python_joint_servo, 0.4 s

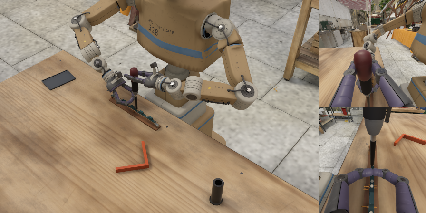R joints 67 30 -89 99 -28 6 148, 372 38 56, 1 86 -51, 100 -1 0, 0, tips 0 -6 130, 0 5 130. L joints 50 50 -49 117 -37 24 153, 352 53 226, -1 -99 -14, -100 1 2, 12, tips 0 -8 150, 0 -37 157. Torso joints 414. Base. Camera 1220 992 1178, -55 -50 -67, -67 74 -1
right.servo_j([1.175, 0.517, -1.549, 1.728, -0.491, 0.098, 2.588])
right.gripper.move(0.000)
right.move_thumb(0.000, -0.006, 0.130)
right.move_index(0.000, 0.005, 0.130)
left.servo_j([0.867, 0.873, -0.863, 2.045, -0.640, 0.423, 2.676])
left.gripper.move(0.012)
left.move_thumb(0.000, -0.008, 0.150)
left.move_index(0.000, -0.037, 0.157)
torso.move(0.414)
base.move(0.000, 0.000, 0.000)

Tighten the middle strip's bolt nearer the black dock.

right.move_thumb(0.000, -0.005, 0.128)
right.move_index(0.000, 0.000, 0.127)
left.servo_j([0.869, 0.874, -0.861, 2.050, -0.639, 0.421, 2.680])
left.gripper.move(0.000)
left.move_thumb(0.007, -0.058, 0.109)
left.move_index(-0.007, 0.025, 0.140)
